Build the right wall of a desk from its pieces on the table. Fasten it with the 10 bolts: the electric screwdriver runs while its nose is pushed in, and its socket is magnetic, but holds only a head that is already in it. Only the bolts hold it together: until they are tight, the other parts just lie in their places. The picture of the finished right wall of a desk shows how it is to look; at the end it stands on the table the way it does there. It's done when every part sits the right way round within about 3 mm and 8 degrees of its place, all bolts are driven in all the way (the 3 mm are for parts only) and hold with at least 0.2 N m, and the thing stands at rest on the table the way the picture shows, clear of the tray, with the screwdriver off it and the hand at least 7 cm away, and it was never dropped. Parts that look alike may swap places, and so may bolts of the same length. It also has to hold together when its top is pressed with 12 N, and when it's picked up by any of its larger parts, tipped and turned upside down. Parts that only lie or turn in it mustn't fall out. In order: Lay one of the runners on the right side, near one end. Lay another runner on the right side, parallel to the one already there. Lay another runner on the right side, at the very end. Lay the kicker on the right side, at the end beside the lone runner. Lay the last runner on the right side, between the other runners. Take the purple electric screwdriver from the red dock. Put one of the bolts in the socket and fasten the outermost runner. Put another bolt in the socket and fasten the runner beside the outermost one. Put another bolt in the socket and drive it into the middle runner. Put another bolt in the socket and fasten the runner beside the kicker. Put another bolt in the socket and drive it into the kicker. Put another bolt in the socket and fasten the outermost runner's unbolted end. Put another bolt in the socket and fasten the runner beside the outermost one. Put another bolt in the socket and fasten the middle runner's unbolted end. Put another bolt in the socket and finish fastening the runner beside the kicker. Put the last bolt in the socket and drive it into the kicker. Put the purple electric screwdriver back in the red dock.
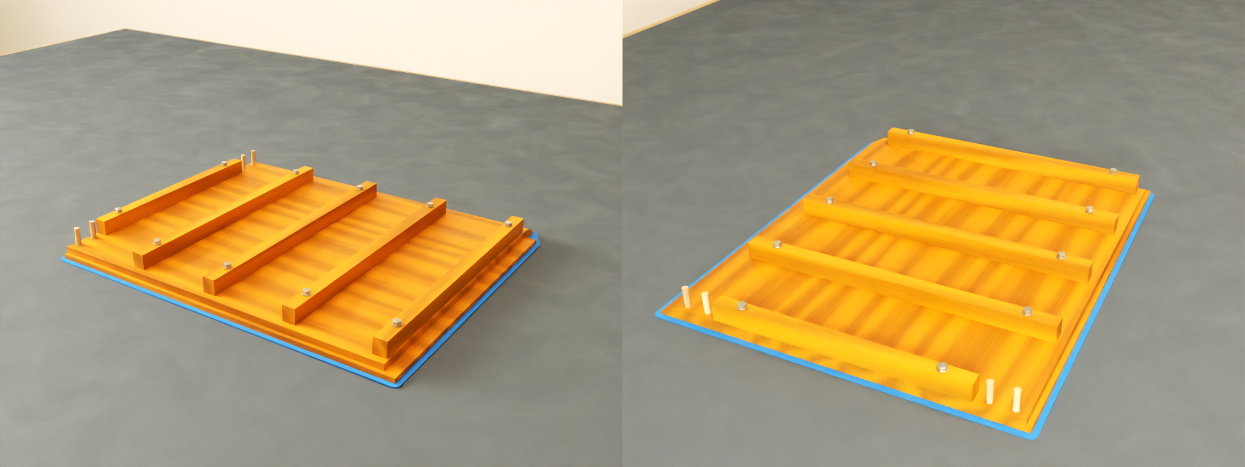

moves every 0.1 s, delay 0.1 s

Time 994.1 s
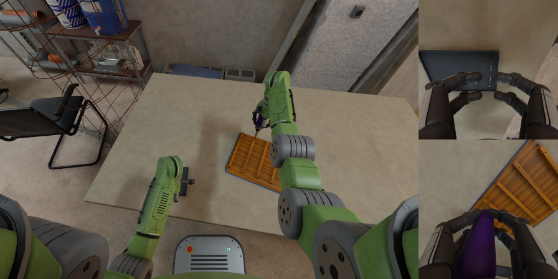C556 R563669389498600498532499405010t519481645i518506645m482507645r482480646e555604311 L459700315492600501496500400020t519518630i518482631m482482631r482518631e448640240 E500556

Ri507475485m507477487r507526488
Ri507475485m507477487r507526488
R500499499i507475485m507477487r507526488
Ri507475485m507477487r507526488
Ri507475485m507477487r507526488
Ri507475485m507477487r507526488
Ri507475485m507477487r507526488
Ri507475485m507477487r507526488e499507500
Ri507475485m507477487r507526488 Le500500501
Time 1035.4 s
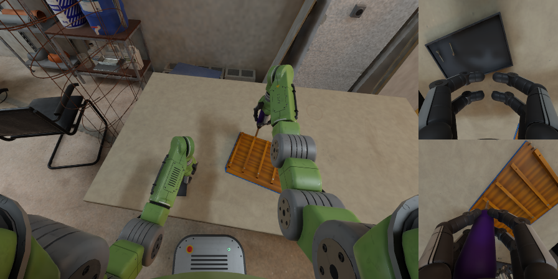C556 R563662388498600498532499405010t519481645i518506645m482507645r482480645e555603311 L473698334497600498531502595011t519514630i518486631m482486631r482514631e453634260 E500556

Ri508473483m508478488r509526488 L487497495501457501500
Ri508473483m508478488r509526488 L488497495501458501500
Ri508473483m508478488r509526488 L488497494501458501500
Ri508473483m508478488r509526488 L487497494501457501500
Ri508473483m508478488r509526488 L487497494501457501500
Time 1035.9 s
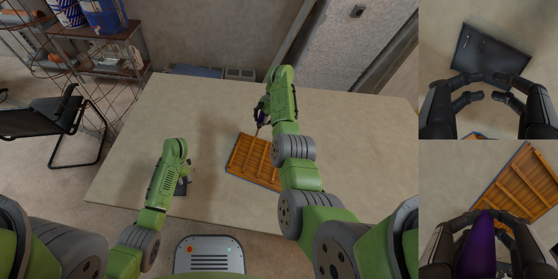C556 R563662388498600498532499405010t519481645i518506645m482507645r482480645e555603311 L466697332497600498455500589011t519514630i518486631m482486631r482514631e451636256 E500556

Ri508473483m508478488r509526488 L488497495501457501500
Ri508473482m508478487r509526488 L489497495501457501500
Ri508473482m508478487r509526488 L488496495501457501500
Ri508473483m508478488r509526488 L487496495501457500500
Ri508473483m508478488r509526488 L487497494501457500500e499499496
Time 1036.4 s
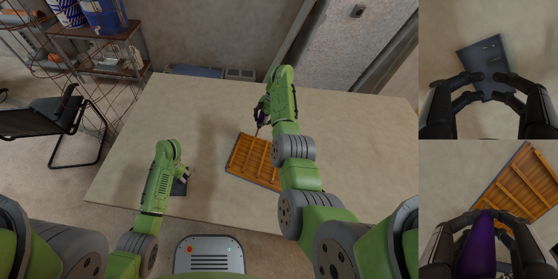C556 R563662388498600498532499405010t519481645i518506645m482507645r482480645e555603311 L460695329497600498405498532011t519514630i518486631m482486631r482514631e450638253 E500556

Ri508473483m508478488r509526488 L488497495501457501500
Ri508473482m508478487r509526488 L488497494501457501500
Ri508473482m509478487r509526488 L488498494502457500500
Ri508473482m509478487r509526488 L488498494502458500500
Ri508473483m509478488r509526488 L487498495502458500500
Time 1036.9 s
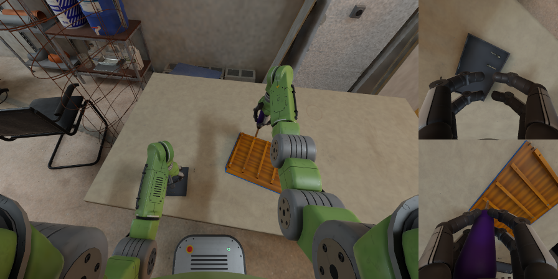C556 R563663388498600498532499405010t519481645i518506645m482507645r482480645e555604311 L454695326498600499410498455011t519514630i518486631m482486631r482514631e450639250 E500556

Ri508473483m509478488r509525488 L487499495502457500500
Ri508473483m509478488r509525489 L488502494501458500500
Ri508473482m509478487r509526488 L491508495501468500500
Ri508473482m509478487r509526488 L495515497501482501500
Ri508473482m509478488r509526488 L498514498500493501500
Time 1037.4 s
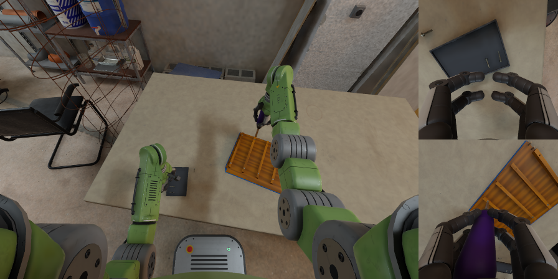C556 R563663388498600498532499405010t519481645i518506645m482507645r482480645e555604311 L449696324499600500462500408011t519514630i518486631m482486631r482514631e449641247 E500556

Ri508473482m509478488r509525488 L499507498
Ri508473483m509478488r509525489
Ri508473483m509478488r509526489
Ri508473482m509478488r509526488 L500499499
Ri508473482m509478487r509526488
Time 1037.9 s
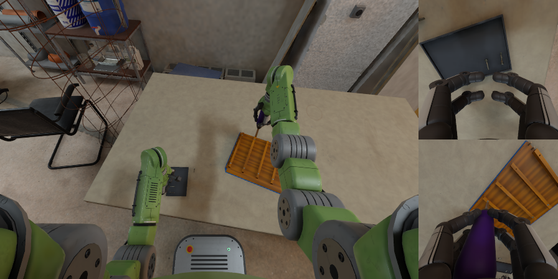C556 R563663388498600498532499405010t519481645i518506645m482507645r482480645e555604311 L448700323498600500468500405011t519514630i518486631m482486631r482514631e449642246 E500556

Ri508473482m509478487r509526488
Ri508473482m509478487r509526488
Ri508473482m509478488r509526488
Ri508473482m509478488r509526488
Ri508473482m509478488r509526488
Ri508473482m509478487r509526488
Ri508473482m509478487r509526488
Ri508473482m509478488r509526488
Ri508473482m509478488r509526488
Ri508473482m509478488r509526488
Ri508473482m509478487r509526488
Ri508473482m509478487r509526488
Ri508473482m509478488r509526488
Ri508473482m509478488r509526488
Ri508473482m509478488r509526488
Ri508473482m509478487r509526488
Ri508473482m509478487r509526488
Ri508473482m509478488r509526488
Ri508473482m509478488r509526488
Ri508473482m509478488r509526488
Ri508473482m509478488r509526488
Ri508473482m509478488r509526488
Ri508473482m509478488r509526488
Ri508473482m509478488r509526488
Ri508473482m509478488r509526488
Ri508473482m509478488r509526488 L500501499
Ri508473482m509478488r509526488 L501502498
Ri508473482m509478488r509526488 L501503498
Ri508473482m509478488r509526488 L501505498
Ri508473482m509478488r509526488 L501507499
